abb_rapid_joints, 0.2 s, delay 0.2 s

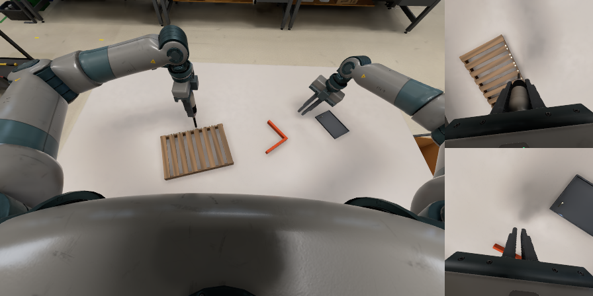R joints 59 55 -73 83 -93 72 62, 622 -380 65, 1 27 -96, -62 -75 -22, 12. L joints 70 35 -77 115 -104 98 -14, 527 135 182, 0 0 -100, 100 -3 0, 36. Torso joints 768. Base. Camera 117 0 710, 42 1 -91, 2 -100 0
T_ROB_R: MoveAbsJ [58.6,54.8,-72.7,83.2,-92.6,71.7,62.5], vmax, fine, tool0;
T_ROB_R: g_MoveTo 11.5;
T_ROB_L: MoveAbsJ [70.0,34.6,-76.9,115.3,-104.3,98.2,-13.6], vmax, fine, tool0;
T_ROB_L: g_MoveTo 35.8;
Set_torso [768.0];
Set_base [0.0,0.0,0.0];

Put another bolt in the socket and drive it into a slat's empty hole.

T_ROB_R: MoveAbsJ [60.5,55.1,-75.7,75.5,-102.9,75.3,83.1], vmax, fine, tool0;
T_ROB_R: g_MoveTo 14.5;
T_ROB_L: MoveAbsJ [70.1,34.5,-76.9,115.3,-104.1,98.3,-13.6], vmax, fine, tool0;
T_ROB_L: g_MoveTo 0.4;
